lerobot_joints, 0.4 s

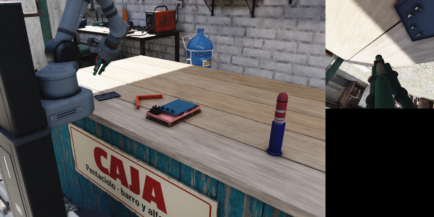R joints -51 55 20 132 41 60 -61, 418 299 878, -4 66 -75, -10 -75 -65, 19. Torso joints 656. Base. Camera -362 -892 1242, 67 63 -38, 68 -73 -2
{"j1.pos": -51.2, "j2.pos": 54.9, "j3.pos": 20.3, "j4.pos": 132.0, "j5.pos": 41.1, "j6.pos": 59.7, "j7.pos": -61.0, "grip.pos": 15, "t1.pos": 655.9, "forward.pos": 0.0, "left.pos": 0.0, "turn_left.pos": 0.0}

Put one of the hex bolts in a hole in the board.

{"j1.pos": -44.3, "j2.pos": 40.5, "j3.pos": 27.3, "j4.pos": 116.0, "j5.pos": 18.6, "j6.pos": 70.1, "j7.pos": -21.3, "grip.pos": 13, "t1.pos": 655.8, "forward.pos": 0.0, "left.pos": 0.0, "turn_left.pos": 0.0}
